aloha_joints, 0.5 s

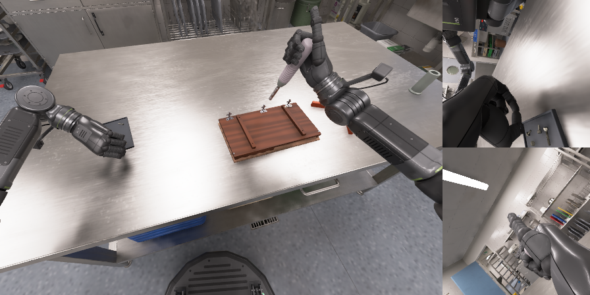R joints 56 56 -48 99 43 20 110, 593 -178 292, 15 95 27, 91 -24 34, 0, tips 67 94 80, 21 38 72, 5 34 67, -11 30 64, -28 41 72. L joints 54 47 -32 76 109 -102 -133, 501 271 22, 32 -48 -81, 79 61 -5, 0, tips 17 -38 106, 19 -51 108, 6 -44 71, -9 -40 63, -21 -39 57. Torso joints 179. Base. Camera 157 -5 490, 58 -4 -81, -6 -100 1
[0.941, 0.825, -0.553, 1.332, 1.904, -1.774, -2.314, 0.00, 0.017, -0.038, 0.106, 0.019, -0.051, 0.108, 0.006, -0.044, 0.071, -0.009, -0.040, 0.063, -0.021, -0.039, 0.057, 0.981, 0.969, -0.843, 1.728, 0.752, 0.347, 1.922, 0.00, 0.067, 0.094, 0.080, 0.021, 0.038, 0.072, 0.005, 0.034, 0.067, -0.011, 0.030, 0.064, -0.028, 0.041, 0.072, 0.179, 0.000, 0.000, 0.000]

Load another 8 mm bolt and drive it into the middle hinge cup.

[0.816, 0.830, -0.488, 1.441, 2.016, -1.832, -2.573, 0.01, 0.017, -0.039, 0.106, 0.019, -0.050, 0.107, 0.006, -0.044, 0.071, -0.010, -0.040, 0.064, -0.021, -0.040, 0.058, 1.027, 0.787, -0.954, 1.801, 0.722, 0.347, 1.949, 0.00, 0.064, 0.096, 0.080, 0.022, 0.039, 0.067, 0.005, 0.037, 0.061, -0.012, 0.033, 0.058, -0.028, 0.041, 0.070, 0.179, 0.000, 0.000, 0.000]
